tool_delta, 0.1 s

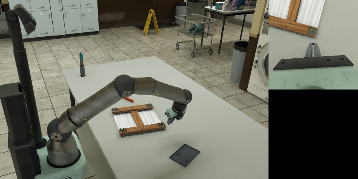R 207 831 1234, -23 91 34, 82 -1 57, 6. Base. Camera 919, 0 45 89, 100 0 0

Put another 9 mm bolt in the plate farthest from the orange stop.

R515503523497519507494
